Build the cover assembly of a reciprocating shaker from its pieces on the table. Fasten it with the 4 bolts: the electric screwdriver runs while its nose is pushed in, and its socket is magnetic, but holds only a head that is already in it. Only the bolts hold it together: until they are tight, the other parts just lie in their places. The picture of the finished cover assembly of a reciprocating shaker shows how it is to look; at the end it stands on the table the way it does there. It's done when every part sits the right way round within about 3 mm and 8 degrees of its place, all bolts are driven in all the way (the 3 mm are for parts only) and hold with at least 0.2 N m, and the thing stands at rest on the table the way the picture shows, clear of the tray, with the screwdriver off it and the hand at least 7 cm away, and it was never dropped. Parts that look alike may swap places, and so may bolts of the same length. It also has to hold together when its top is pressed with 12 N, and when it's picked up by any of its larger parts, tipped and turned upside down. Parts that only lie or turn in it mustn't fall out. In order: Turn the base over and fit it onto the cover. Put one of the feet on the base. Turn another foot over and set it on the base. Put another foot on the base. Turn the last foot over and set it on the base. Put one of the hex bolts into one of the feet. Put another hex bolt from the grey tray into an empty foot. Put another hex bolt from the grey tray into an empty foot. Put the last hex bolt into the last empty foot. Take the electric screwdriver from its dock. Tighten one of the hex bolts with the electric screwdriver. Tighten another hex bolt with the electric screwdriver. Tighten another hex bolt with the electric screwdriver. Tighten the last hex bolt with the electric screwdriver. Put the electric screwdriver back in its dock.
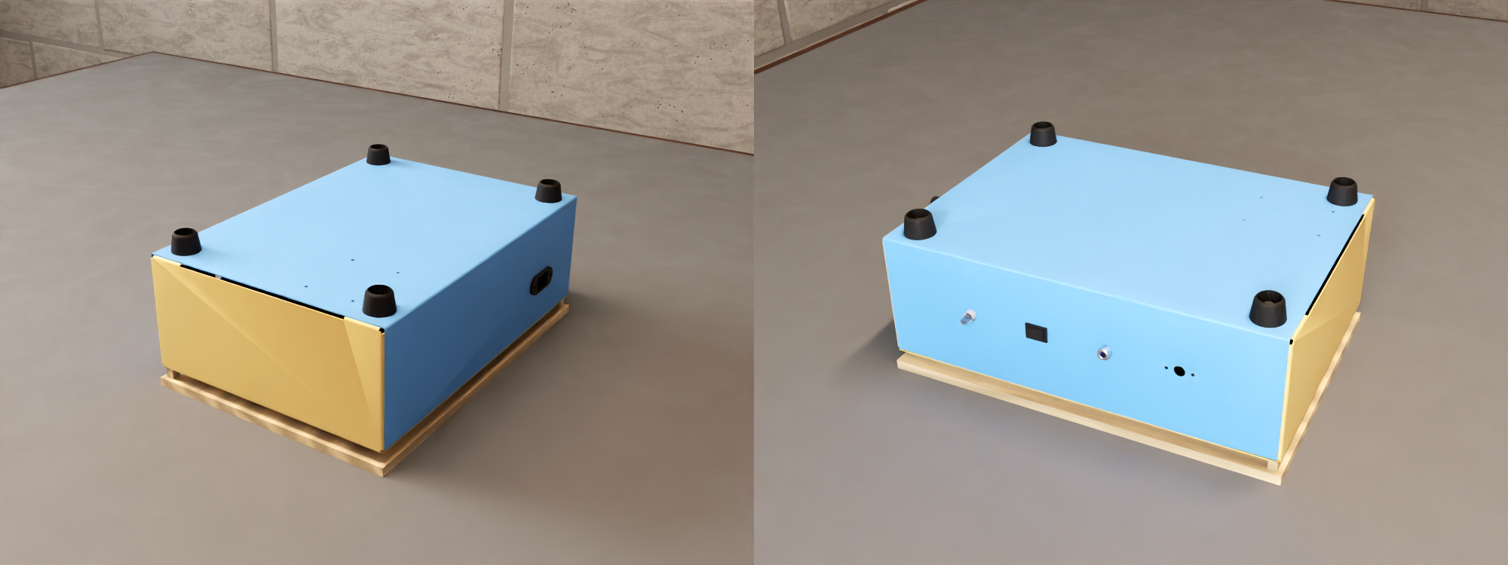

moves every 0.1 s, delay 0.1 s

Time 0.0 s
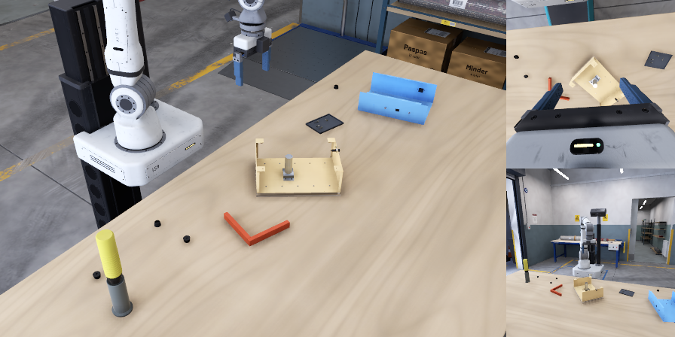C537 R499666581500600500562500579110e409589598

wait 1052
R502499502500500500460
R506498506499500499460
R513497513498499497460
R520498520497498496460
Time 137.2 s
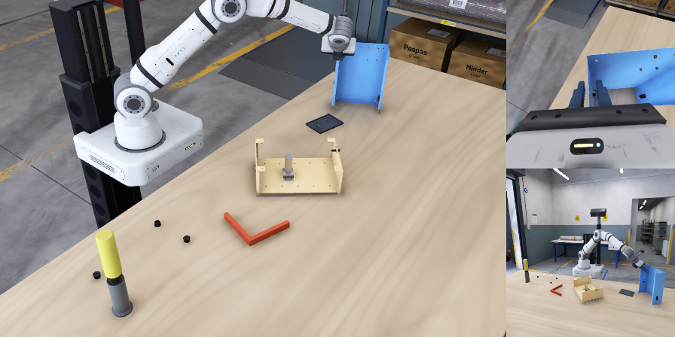C537 R574695676511572569599500484022e481624616

R499492499
R500486499
R500480499
R500475499
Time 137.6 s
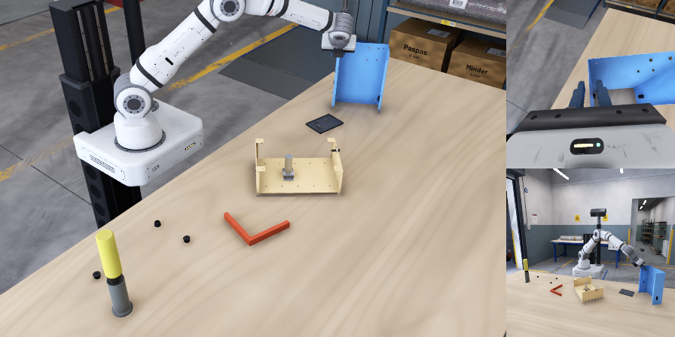C537 R573692676511572569599500484022e480623615

R500471499
R501471501
R501473501
R500479502
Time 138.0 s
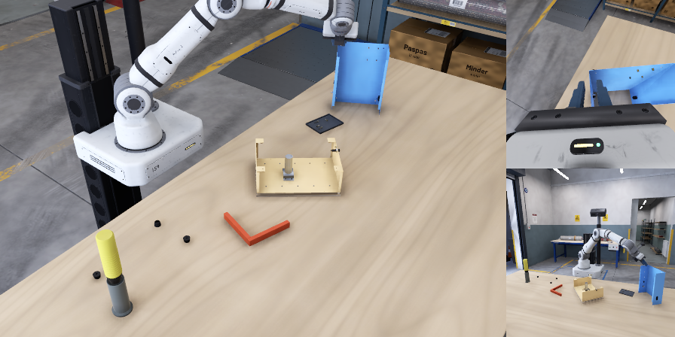C537 R574681675511572569599500484022e478621615

R499486501
R499493501
hold
hold
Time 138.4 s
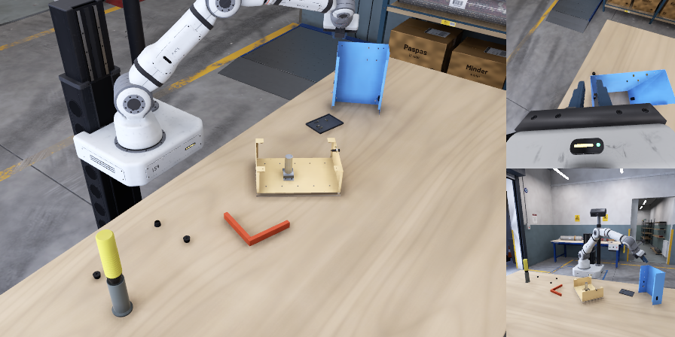C537 R573674676511572569599500484022e477619615

hold
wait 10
R500497500
R500491500e500491500
R500483500e500483500
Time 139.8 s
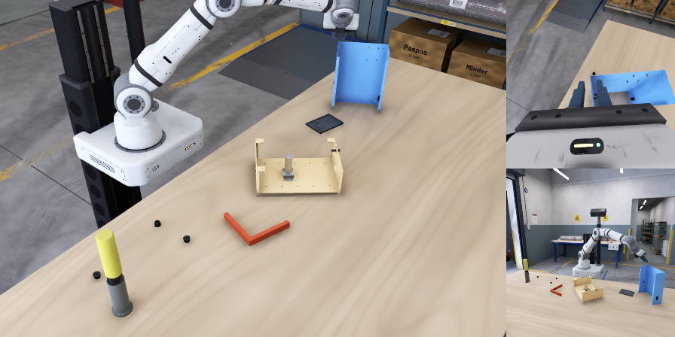C537 R573674676511572569599500484022e477619615

R500476500e500475500
R500473500e500472500
R500468500e500466500
R500465500e501462500
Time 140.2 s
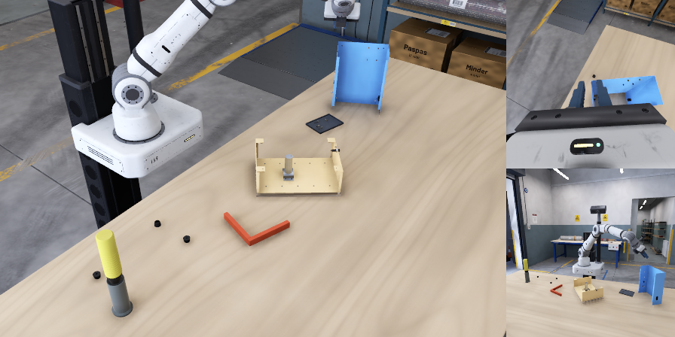C537 R573664676511572569599500484022e477611615

R500464500e502459500
R501466500e503457500
R501469500e504456501
R501474500e504457501
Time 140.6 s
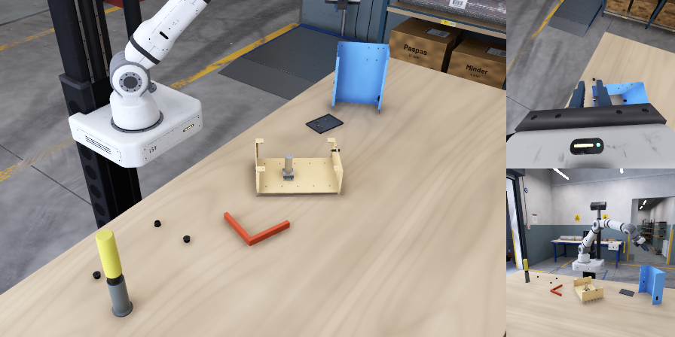C537 R573649676512572569599499484022e476600614

R500480501e505461501
R501487501e505468501
R501494500e505477501
hold
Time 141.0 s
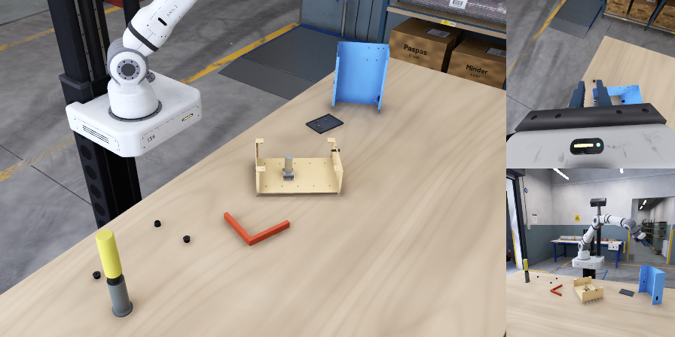C537 R573642676511572569599500484022e476590615

hold
hold
hold
hold
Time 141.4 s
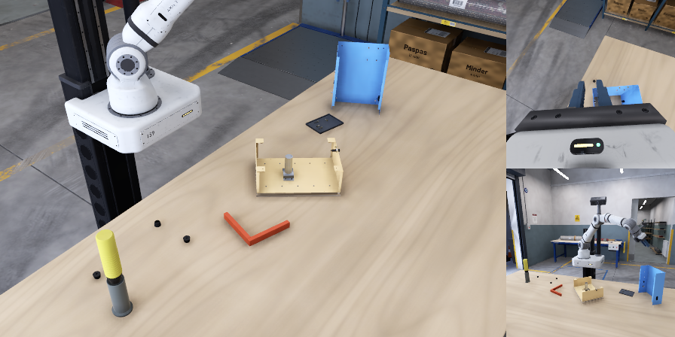C537 R574642676511572569599500484022e477588615

hold
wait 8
B493500500
B481500500
B469500500
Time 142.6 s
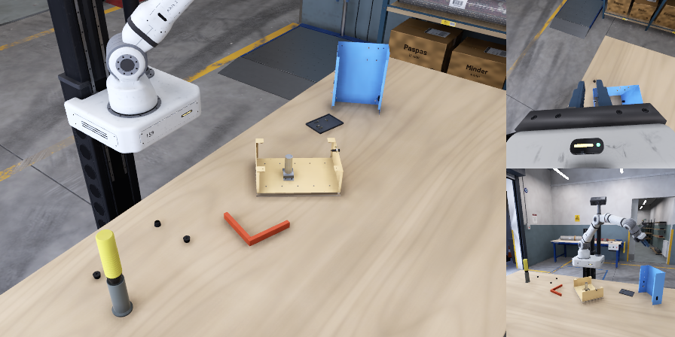C537 R573642676511572569599500484022e476588615

B463500500
B463500500
B471500500
B485500500
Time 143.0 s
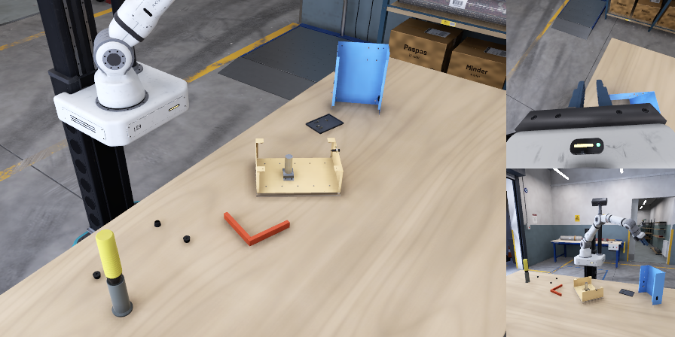C537 R561642686511572569599500484022e465588624

R502500498 B495500497
R504501493 B499500491
R504500489500502500500 B500500483
R506499482500503500500 B500500472
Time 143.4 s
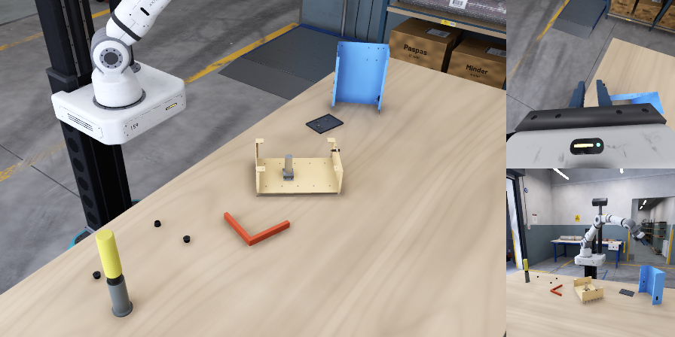C537 R560642685511572569599500484022e463588626

R509500474500504500500 B499500462
R509500470500505500500 B499500453
R507499470500505500500 B500499444
R506499470500504500500 B500498435
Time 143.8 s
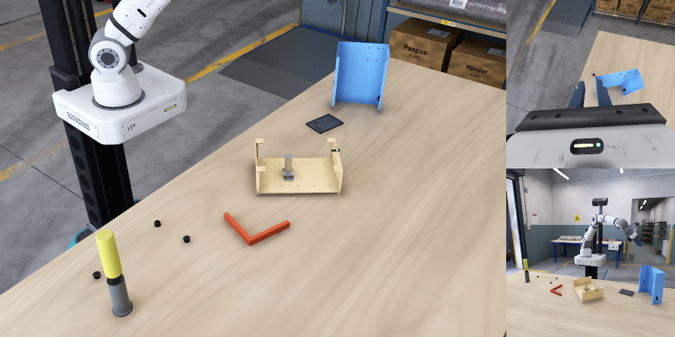C537 R567642662521572567596500470022e463587617

R506500469500504500500 B499498425
R503500469500505499500 B499498415
R500499471500505499500 B500496410
R499500472500504500500 B499495402
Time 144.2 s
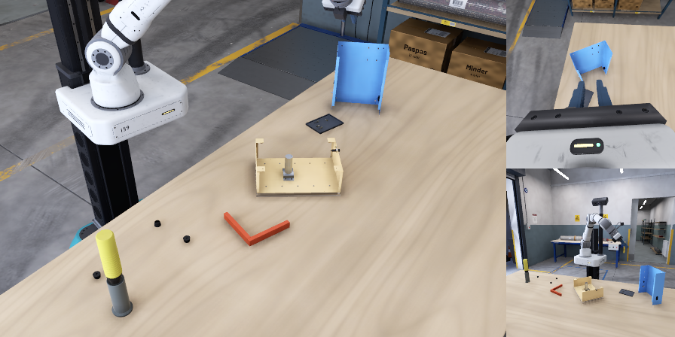C537 R572642623534571561588499452022e461586601

R498500474500503500500 B499495394
R496500475500504500500 B500493387
R493500475500504500500 B500491380
R492500476500504500500 B499491374
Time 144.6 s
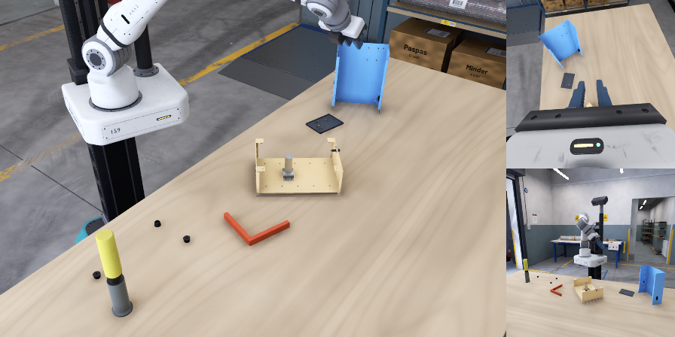C537 R568642575548571551573500431022e455585583

R492500483500503500500 B500488371
R490499485500502500500 B502485373
R491500488 B500486369
R495499497499501500500 B501483367
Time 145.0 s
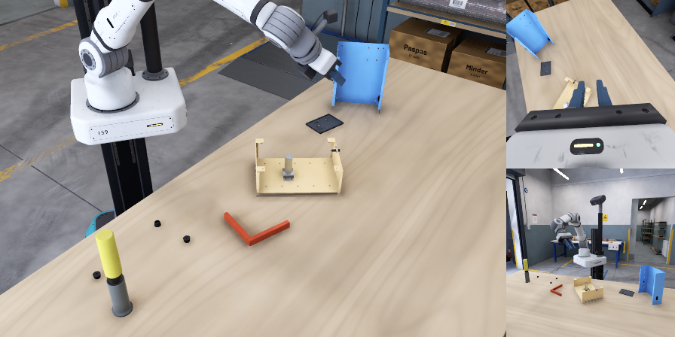C537 R547642524561571535550500413022e443584565

R495500500500500500500 B503478380
R498501505500499500500 B500480380
R505500511 B499477378
R502499509500498500500 B502471393
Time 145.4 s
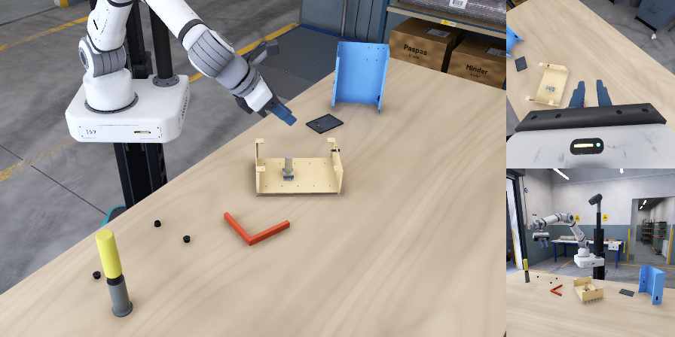C537 R516642482568572516523499403022e427583550

R500499508501497499500 B499472401
R515501517 B497472395
R511499513500498501500 B499465407
R500499507500498500500 B498465413
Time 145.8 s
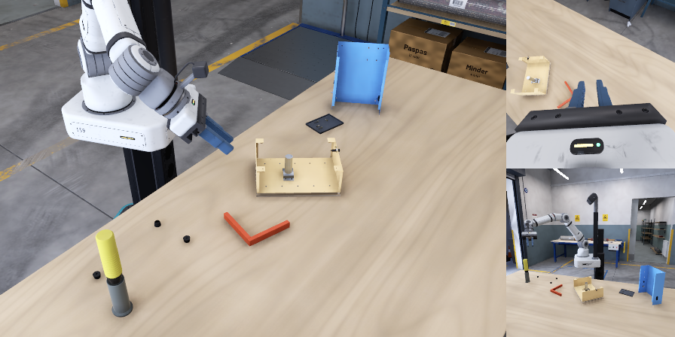C537 R484642457570572502503500400022e410582541

R512500511500497500500 B496466409
R512500510 B498461419
R505501507500498500500 B498460433
R519500512500496500500 B495461435
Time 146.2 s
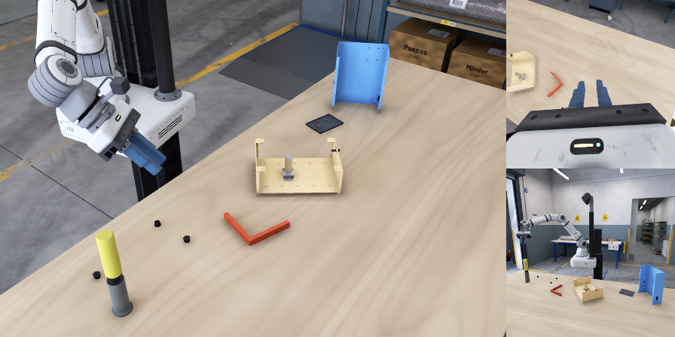C537 R452642441570571491486500401022e396581537

R527500512500496500500 B496457444
R517500510500496500500 B496455454
R516499510500497500500 B495455457
R520500509500497500500 B495454461
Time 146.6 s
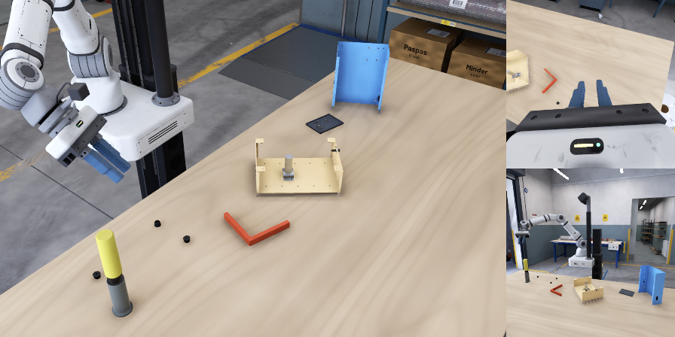C537 R440642436568571486479500402022e389581535

R515500507500497500500 B496453469
R512500507500497500500 B496452473
R516500507500497500500 B496452479
R517500507500497500500 B492452483
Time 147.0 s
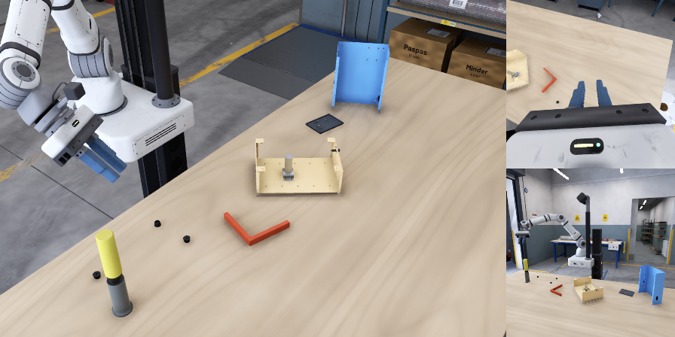C537 R439642437569571486479500402022e388580536

R513499506 B484452484
R508499505 B476452482
R504499503 B468453481
R500499500 B460454480
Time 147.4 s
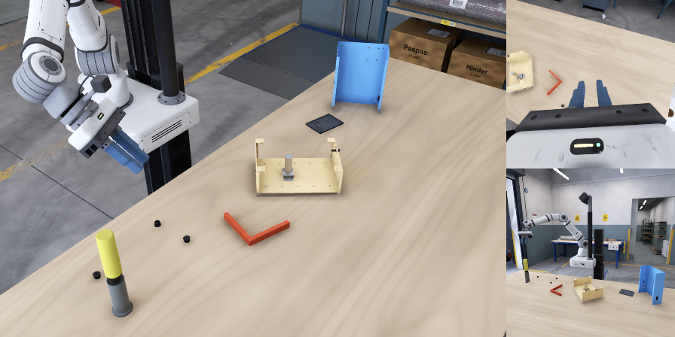C537 R449642445569571487482500402022e394580541

R499499499 B452455480
R500499500 B447455480
B443456479
R499500499 B441457479
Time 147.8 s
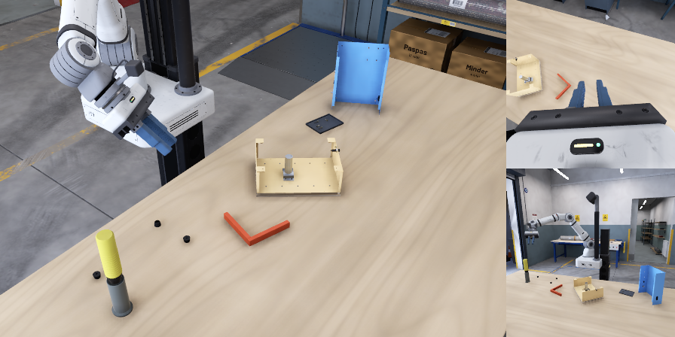C537 R461642460569571487482500402022e405580555

R500500499 B440458478
R501499498 B441459478
B443460478
R500500498 B448461477
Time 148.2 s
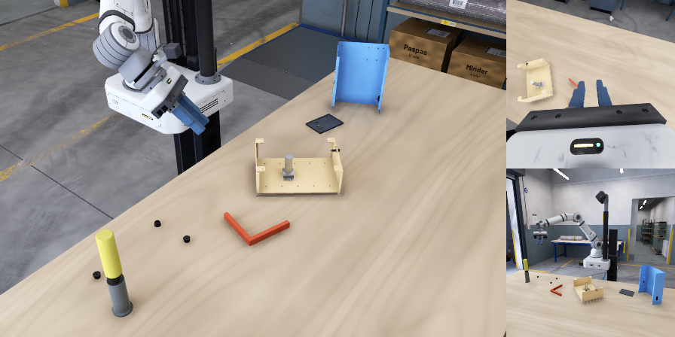C537 R476642479569571487482500402022e420581574

R500500498 B454461477
R500500497 B461462477
B469462477
R501501498 B478463476
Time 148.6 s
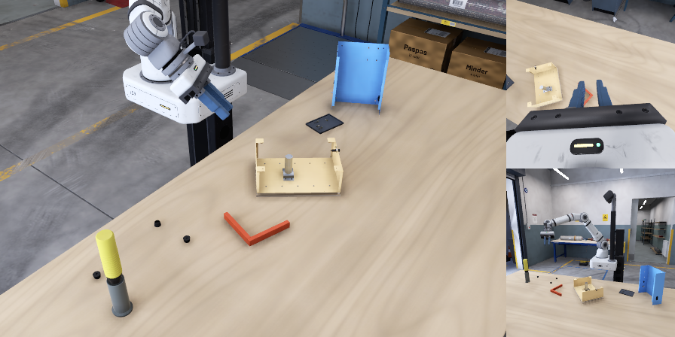C537 R487642492569571487482500402022e432581588

R500501498500501500500 B488463476
R501501498 B496463479
R505500501500499500500 B499463490
R519500505500496500500 B500463508
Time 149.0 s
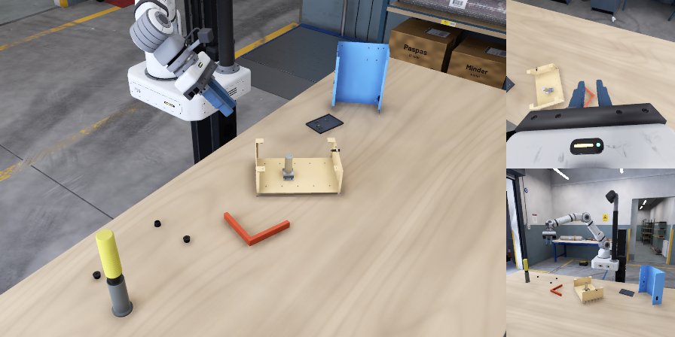C537 R487642494568571485480500402022e434581593

R538499513500494500500 B500463527
R548500518500493500500 B500463549
R555500523500491500500 B501463567
R555499526500491500500 B502465581
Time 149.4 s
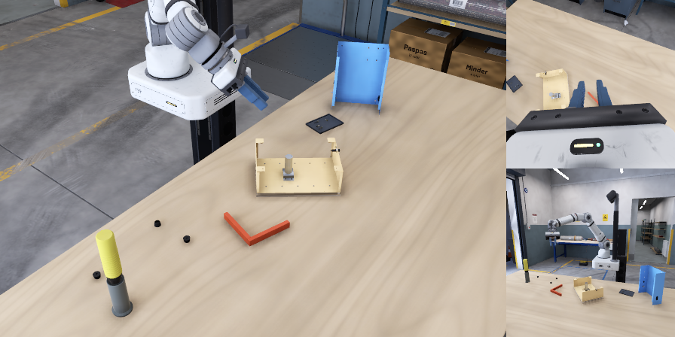C537 R511642504570572495493500400022e442582594

R548500524500492500500 B501465598
R544500527500492500500 B500465613
R540497531499492500500 B502468620
R530500520500494499500 B501470628
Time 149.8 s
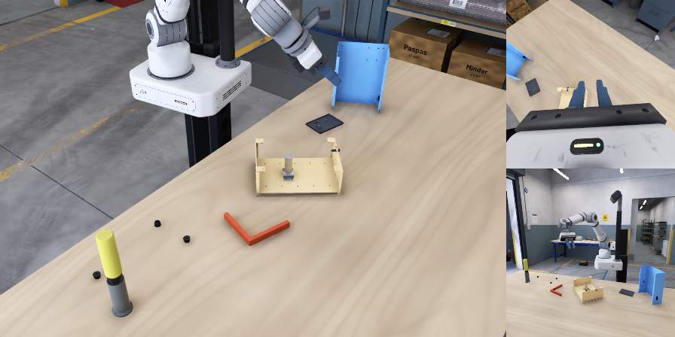C537 R555641534568572514521499402022e462583601

R525503516501496500500 B499467633
R514497522500497500500 B497469628
R500495501499501499500 B498477607
R497506472501503500500 B497474600
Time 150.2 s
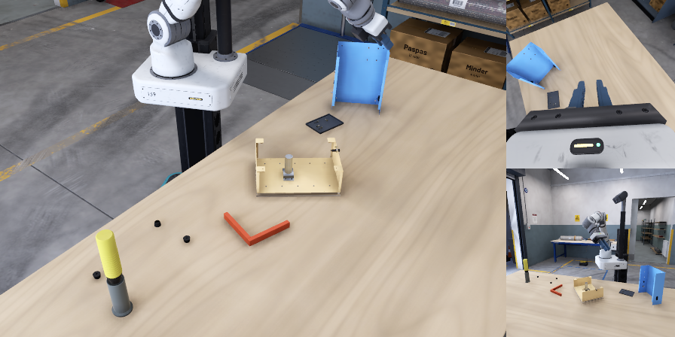C537 R589640578561572534549499413022e483585614

R485500469500505500500 B496471585
R478492472499505499500 B500474580
R489504470501505500500 B501473578
R492504477500504500500 B499471565
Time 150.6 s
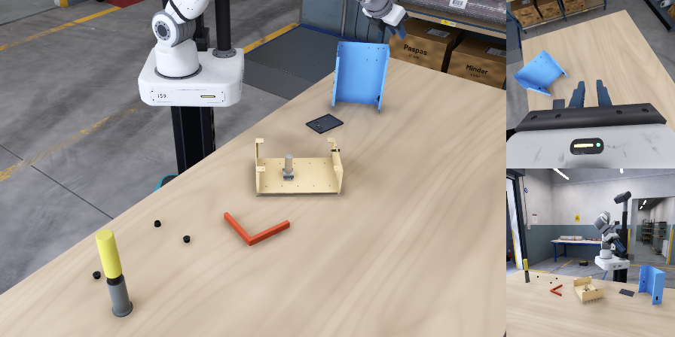C537 R604642599555572542561500421022e492585623

R484495478499504499500 B500473551
R486499465500505500500 B500474537
R487503460501506501500
R483499464500506500500
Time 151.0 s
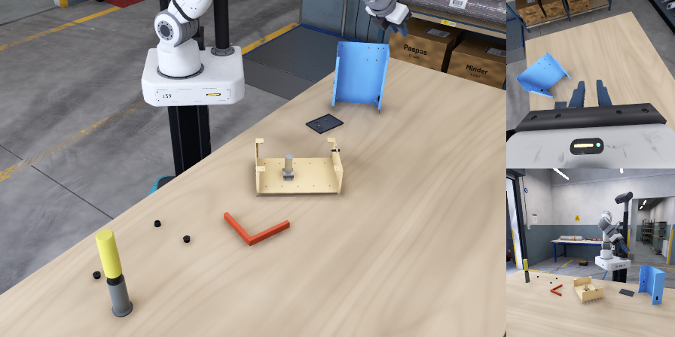C537 R605642604555572544562500422022e494584626

R484498470500506500500
R491501479500504500500
R495501488500502500500
R496499493
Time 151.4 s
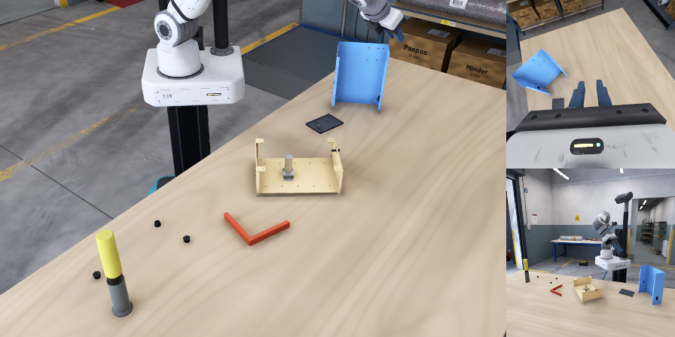C537 R601642595557571541558500418022e491584623

R497500495500501500500
R499500496
R499500498500501500500
R499499499
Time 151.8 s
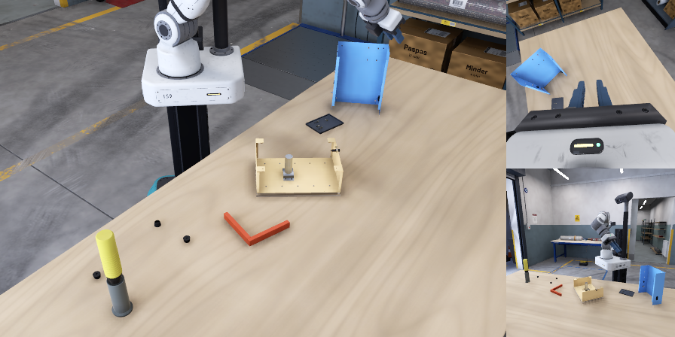C537 R600642593558571540557500418022e491584622

R500500501500500500500 B500500500
hold
hold
hold
hold
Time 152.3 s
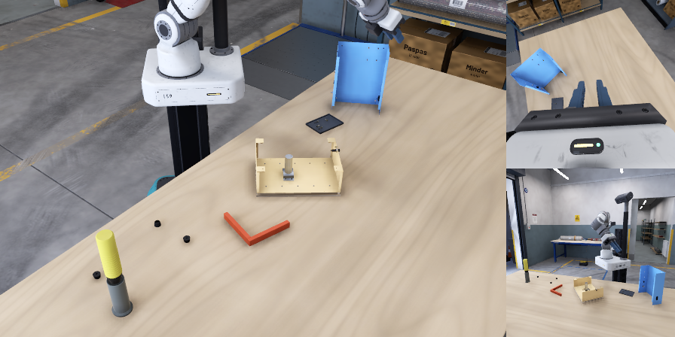C537 R600642593558571540557500418022e490584622

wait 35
R500499501500499500500
R500497503499497500500
R500495506498494499500
R500493511496491499500
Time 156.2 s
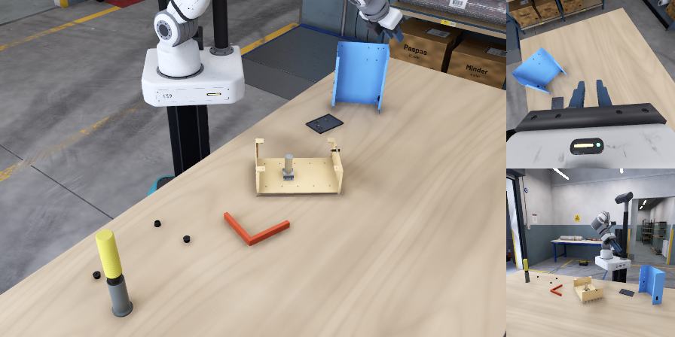C537 R600641594557571541559500419022e491584622

R499492516494488499500
R498492522493485499500
R497495526493484498500
R498500526493483498500
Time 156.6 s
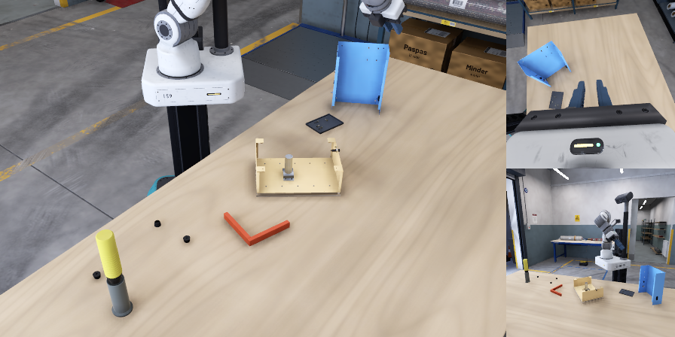C537 R599638601550574545573492432022e492583624

R498503526493483499500
R499505527493483499500
R498505528493483498500
R497504529493483498500
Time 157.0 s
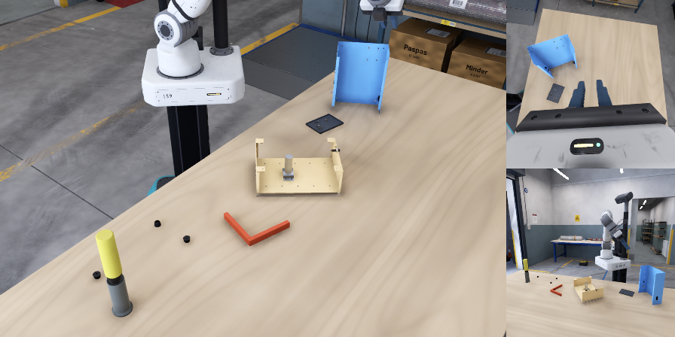C537 R599639611542577548585485450022e493583628

R497505528493483498500
R499507528493483499500
R500508528492483499500
R500507527492483499500
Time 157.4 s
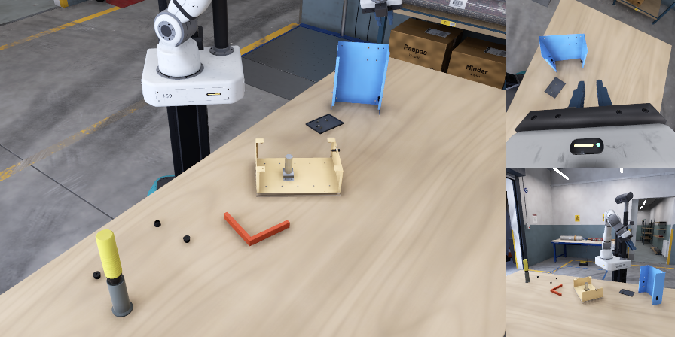C537 R598642622532581549594479474022e495582633

R499507526493483498500
R498507525493483498500
R498508524493483498500
R498508525493483499500
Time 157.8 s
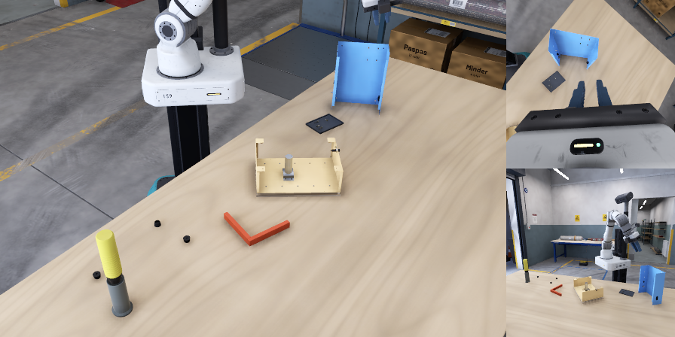C537 R598645634522586546597474503022e497583638

R498509524493483499500
R499509525493483498500
R499510525493483498500
R498510525492483498500
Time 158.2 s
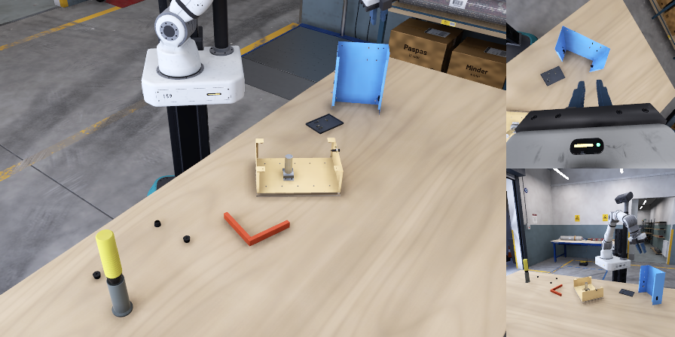C537 R597648643514590542593474526022e500583643

R499511523492483499500
R499510523493483499500
R499510523493483499500
R498511523493483498500
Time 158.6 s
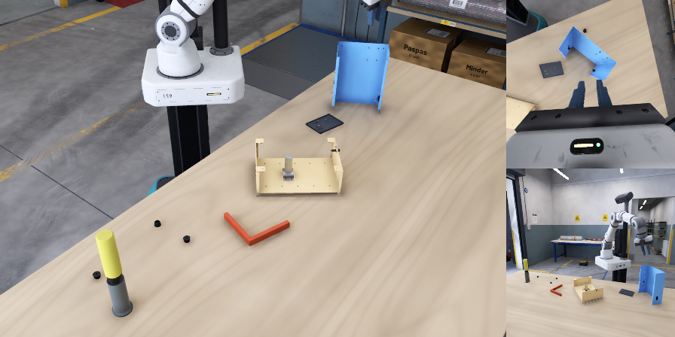C537 R596653654506594533582476553022e502584649

R498511523493483498500
R499512522493483498500
R500512522492483498500
R500513523492483498500
